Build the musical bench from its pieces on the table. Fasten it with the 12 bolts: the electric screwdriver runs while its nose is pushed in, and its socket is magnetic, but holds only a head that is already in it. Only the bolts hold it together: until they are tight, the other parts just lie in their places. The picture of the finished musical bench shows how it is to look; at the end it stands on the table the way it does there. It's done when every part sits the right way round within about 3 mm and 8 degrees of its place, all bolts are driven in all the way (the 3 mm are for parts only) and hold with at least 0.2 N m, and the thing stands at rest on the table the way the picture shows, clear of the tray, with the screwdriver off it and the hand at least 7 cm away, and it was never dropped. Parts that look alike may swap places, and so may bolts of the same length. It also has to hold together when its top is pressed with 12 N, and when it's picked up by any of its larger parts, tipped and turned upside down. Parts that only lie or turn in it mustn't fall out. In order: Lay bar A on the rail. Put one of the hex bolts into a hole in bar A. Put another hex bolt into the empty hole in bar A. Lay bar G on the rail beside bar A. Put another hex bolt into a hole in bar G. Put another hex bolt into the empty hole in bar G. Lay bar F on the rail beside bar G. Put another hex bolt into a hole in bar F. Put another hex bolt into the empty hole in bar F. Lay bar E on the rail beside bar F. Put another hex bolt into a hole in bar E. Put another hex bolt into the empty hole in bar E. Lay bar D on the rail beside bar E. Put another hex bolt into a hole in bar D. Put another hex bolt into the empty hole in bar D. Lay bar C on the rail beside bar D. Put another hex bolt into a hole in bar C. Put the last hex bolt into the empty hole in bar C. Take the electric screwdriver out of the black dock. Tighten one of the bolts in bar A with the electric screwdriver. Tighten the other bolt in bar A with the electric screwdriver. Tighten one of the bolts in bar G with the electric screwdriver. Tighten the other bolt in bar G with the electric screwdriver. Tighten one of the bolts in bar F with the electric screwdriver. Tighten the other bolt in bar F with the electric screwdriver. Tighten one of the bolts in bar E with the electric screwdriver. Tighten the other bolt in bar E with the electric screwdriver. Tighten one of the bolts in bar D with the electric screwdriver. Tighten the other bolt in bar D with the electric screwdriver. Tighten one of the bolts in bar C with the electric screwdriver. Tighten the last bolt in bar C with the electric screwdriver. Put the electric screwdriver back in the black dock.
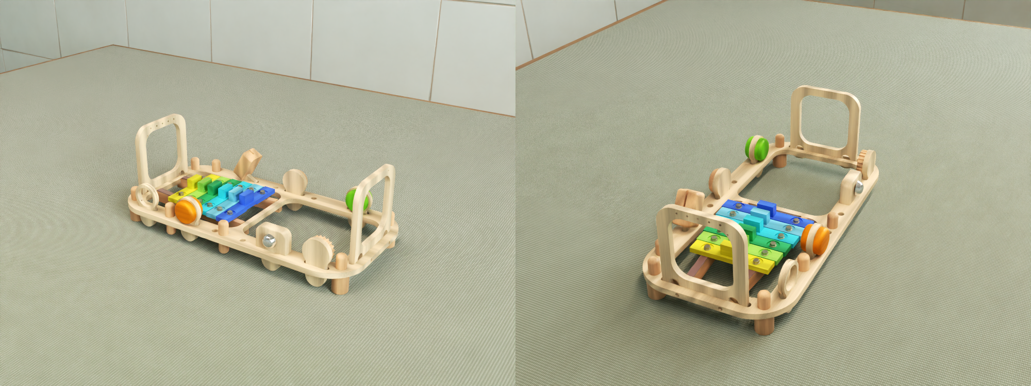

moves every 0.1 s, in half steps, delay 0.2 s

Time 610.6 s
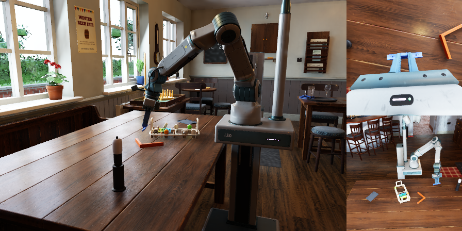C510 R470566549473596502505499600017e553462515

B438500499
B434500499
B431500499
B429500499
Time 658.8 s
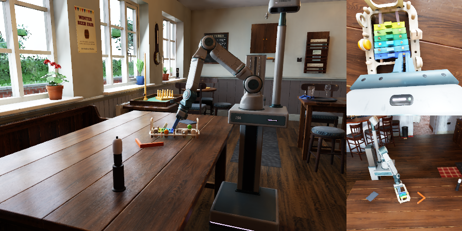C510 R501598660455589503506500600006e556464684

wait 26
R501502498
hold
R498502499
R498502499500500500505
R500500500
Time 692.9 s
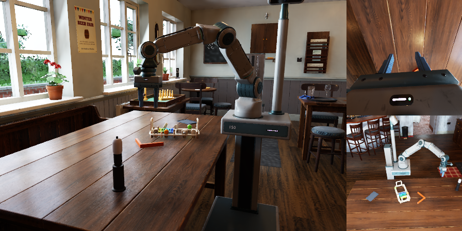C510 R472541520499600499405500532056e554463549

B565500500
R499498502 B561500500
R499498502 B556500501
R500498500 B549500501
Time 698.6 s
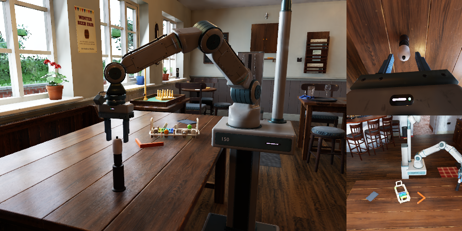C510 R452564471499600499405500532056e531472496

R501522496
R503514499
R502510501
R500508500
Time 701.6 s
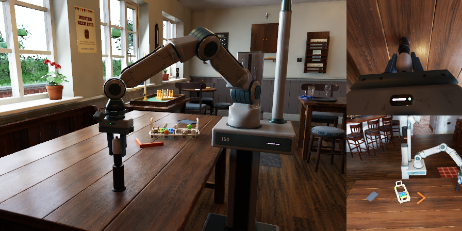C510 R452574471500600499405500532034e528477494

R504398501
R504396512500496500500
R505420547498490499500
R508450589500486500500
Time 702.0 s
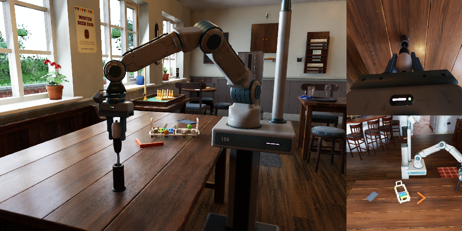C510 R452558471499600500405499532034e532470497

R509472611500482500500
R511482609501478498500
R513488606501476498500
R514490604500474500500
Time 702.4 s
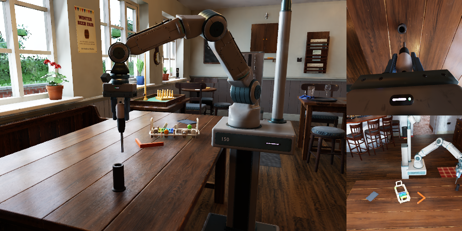C510 R454545486499600499402499522034e536458506

R515488605500472500500
R513490606500470500500
R513494606502468501500
R514496604500468500500
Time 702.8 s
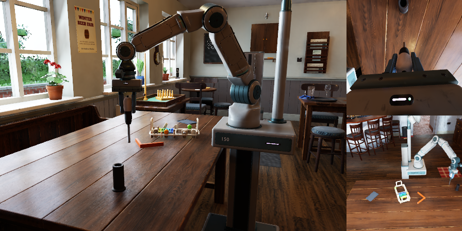C510 R457543509499600498400500503034e538450517

R516498603501468498500
R515498605501466498500
R517498607500466500500
R517498607500464500500
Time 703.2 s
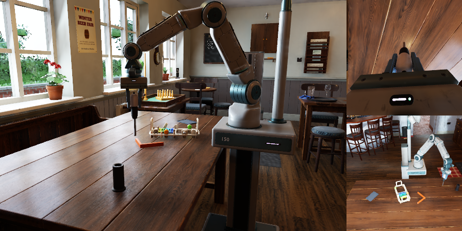C510 R460543534500600499403500476034e540444531

R516500609502464501500
R516504609502464501500
R517502612500464500500
R514498613500462500500
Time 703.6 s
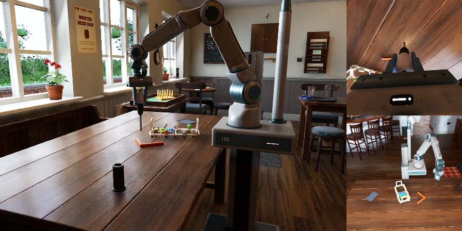C510 R463543557500600499413499451034e540442541

R515498611500462500500
R518500610500464500500
R516502609500466500500
R509506609502464501500
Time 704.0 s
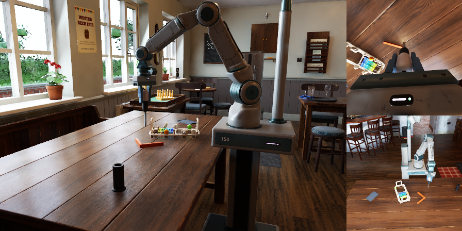C510 R467543580501600498429499429034e538442551

R510508607502464501500
R515506606502466501500
R519506606500468500500
R519506606500470500500
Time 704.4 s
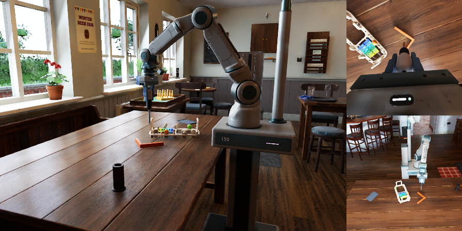C510 R469545601501600499447499415034e535444559

R517510607500470500500
R514510608502470501500
R510516607502474501500
R510520602500476500500
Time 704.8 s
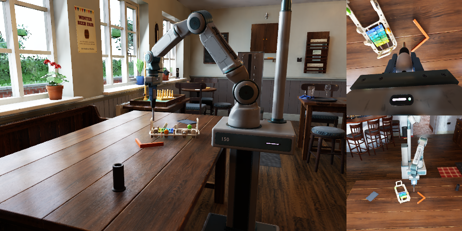C510 R473547626501600498471499404034e531449574

R508524595500478500500
R508524589502480501500
R509530572502486501500
R508534552500490500500
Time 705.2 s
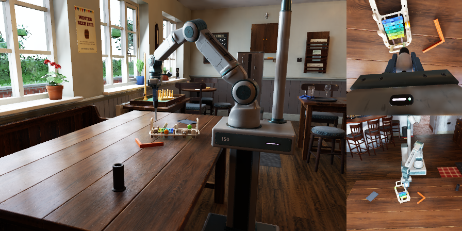C510 R475552648501600499488499401034e527458588

R504530529500494500500
R502518511502496501500
R502508501
hold
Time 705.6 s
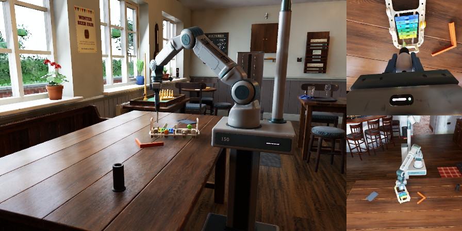C510 R476558657501600499495499400034e525463593

R500498500
hold
hold
hold
hold
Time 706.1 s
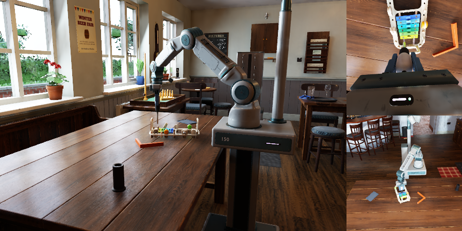C510 R476559658501600500496500400034e525463594

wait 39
R504502501
R506508500
R510514502
R510516502
R510514502
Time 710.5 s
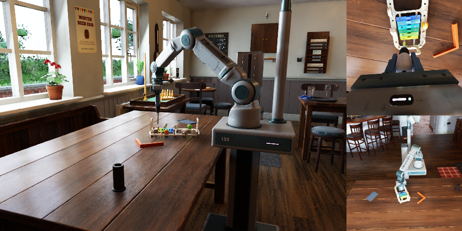C510 R477561658501600500496500400034e525463594

R510512502
R508510501
R507510503
R506508502
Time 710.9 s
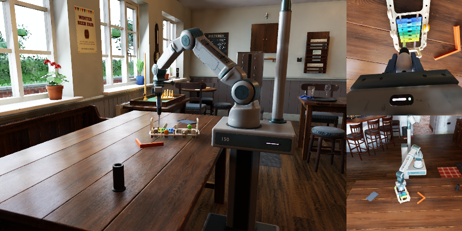C510 R479564658501600500496500400034e525463595

R504506500
R503504499
R503504499
R501502498
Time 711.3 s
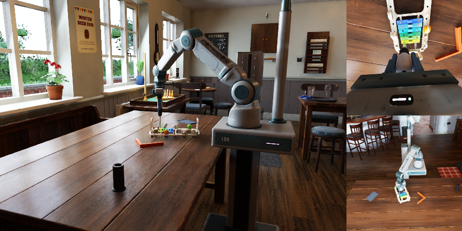C510 R480566659501600500496500400034e525464595

R501502498
R499502497
R498504499
R500506500
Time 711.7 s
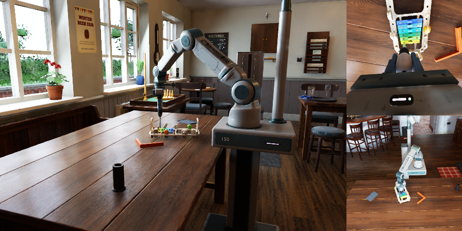C510 R480567658501600500496500400034e525464595

hold
R500506500
R500506500
R500508500
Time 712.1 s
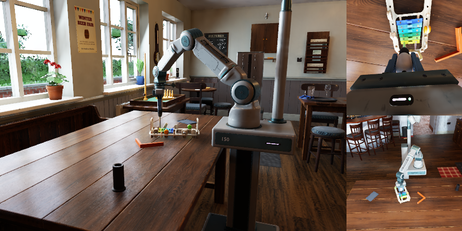C510 R480567658501600500496500400034e525464595

R502508501
hold
hold
R496508500499500502500
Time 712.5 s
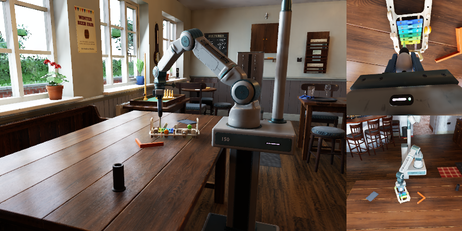C510 R481567658502600500496500400034e525464595

hold
R502508501
hold
hold
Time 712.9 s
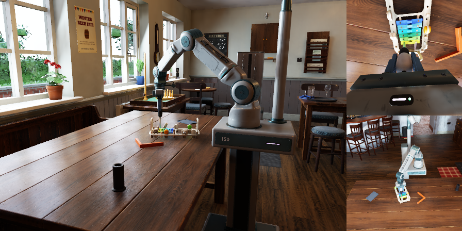C510 R480567658501600499496499400034e525464596

hold
hold
hold
R500506500
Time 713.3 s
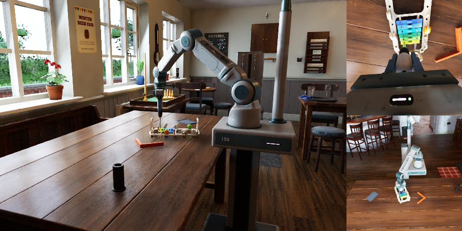C510 R480568658501600499496499400034e525464596

hold
R500508500
hold
hold
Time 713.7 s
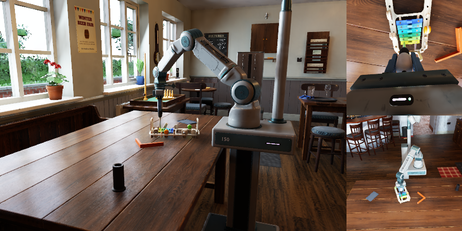C510 R480568658501600499496499400034e525465596

R499506502
hold
R499508502
hold
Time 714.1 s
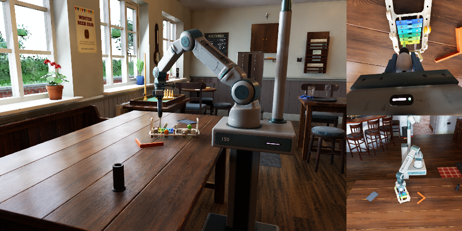C510 R480568658501600499496499400034e524465596

R500508500
hold
hold
hold
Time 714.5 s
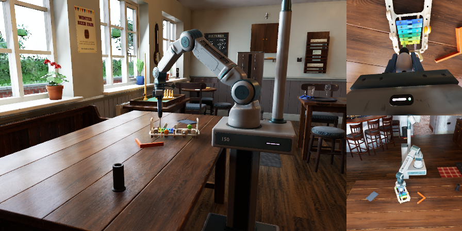C510 R480568658501600499496499400034e524465596

hold
R500508500
hold
hold
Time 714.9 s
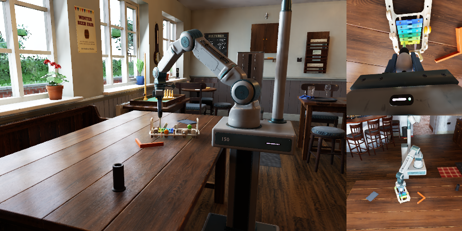C510 R480568658501600499496499400034e524465596

hold
R499508502
hold
hold
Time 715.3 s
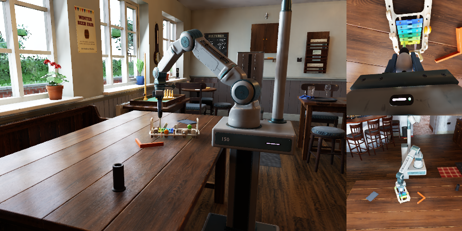C510 R480569658501600499496499400034e524465596

hold
R500508500
hold
R500508500
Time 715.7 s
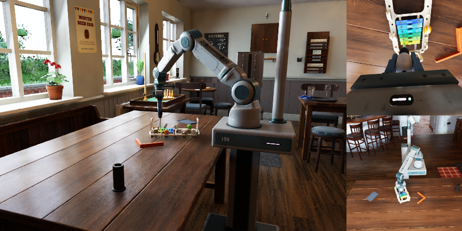C510 R480569658501600499496499400034e524465596

hold
hold
hold
hold
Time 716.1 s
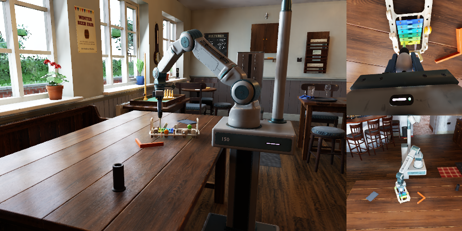C510 R480569658501600499496499400034e524465596

hold
hold
hold
hold
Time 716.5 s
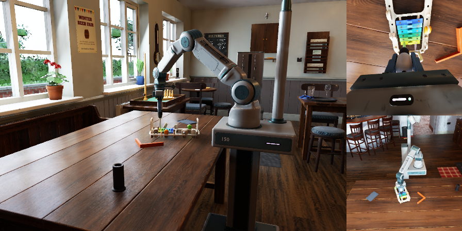C510 R480569658501600499496499400034e524465596

hold
hold
hold
R500504500
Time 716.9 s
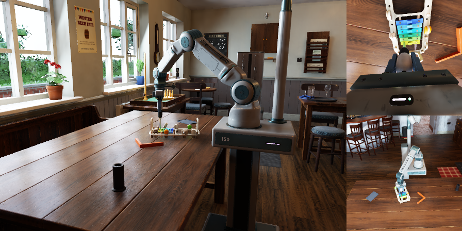C510 R480569658501600499496499400034e524465596

R500500500
R499498497502500501500
R500496496506500500500
R499496487513500501500
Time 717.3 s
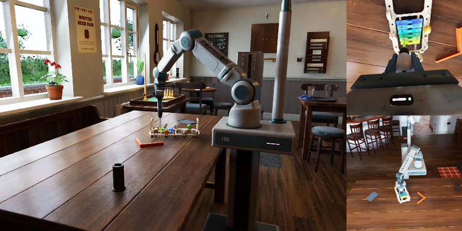C510 R480568658501600499496499400034e524465596

R500498478520500499500
R499500470529500498500
R499502463533500498500
R499506459535500498500
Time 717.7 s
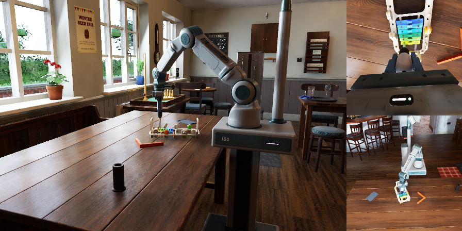C510 R480569654502599515496515401034e523460586

R496510460533500498500
R497510469524500499500
R498504482515500499500
R501496492
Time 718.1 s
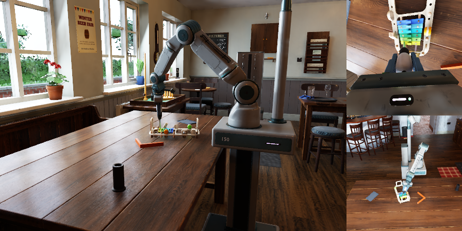C510 R480570648503593537496537407034e519458571

R501488496
R500478500494500500500
R499472504485500501500
R498472506474500501500
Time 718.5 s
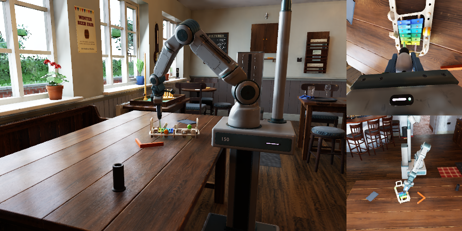C510 R480568646503592539496539408034e519458566

R495474507467500502500
R493482502465500502500
R491488496465500502500
R491496495470500501500
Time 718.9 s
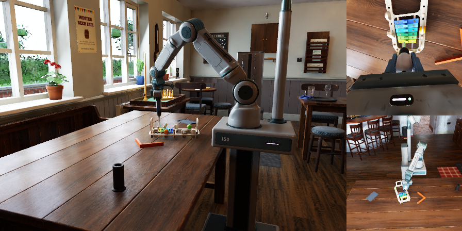C510 R479563647502598519496519402034e525456578

R495500496476500501500
R499506497484500502500
R499506497493500502500
hold
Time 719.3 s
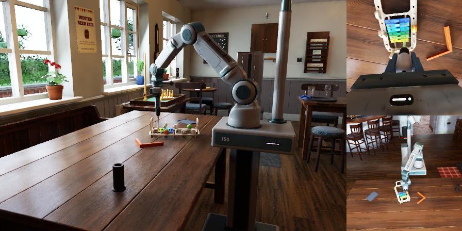C510 R477563645501600500496500400034e526458586

hold
hold
hold
hold
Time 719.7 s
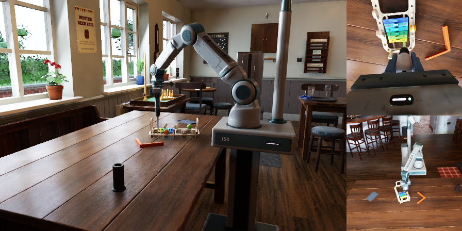C510 R477564645501600500496500400034e525458587

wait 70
R504502501498500499500
R506504502
R507506503
R508506501
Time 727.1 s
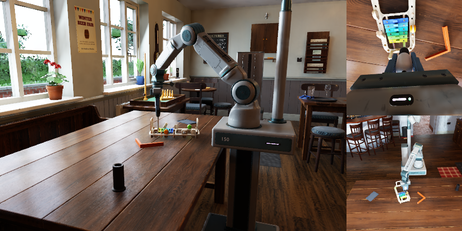C510 R478564645501600499496499400034e525459587

R507504498
R504504500
hold
R502504501
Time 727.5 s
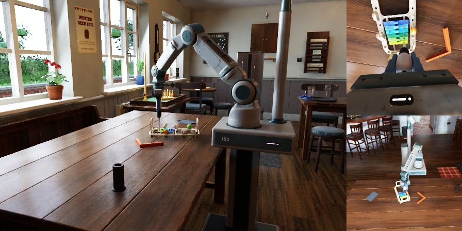C510 R479566646501600499496499400034e525459587

hold
R500502500
R501504498
hold
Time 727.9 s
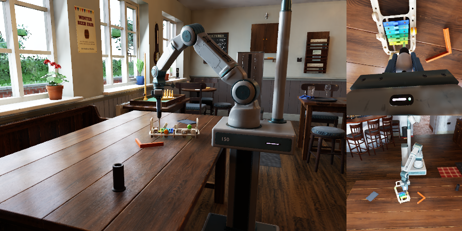C510 R479567646501600499496499400034e525459588

R503506499
R502508501
hold
R502508501
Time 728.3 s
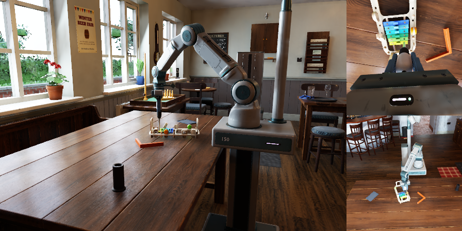C510 R480567646501600499496499400034e525459588

hold
R502508501
hold
hold
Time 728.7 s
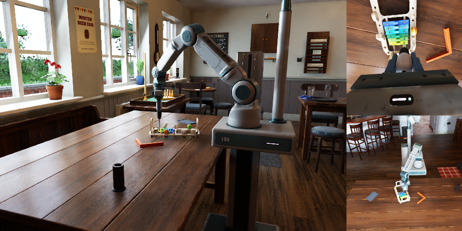C510 R480567646500600499496499400034e525459588

R502508501
R500508500
hold
hold
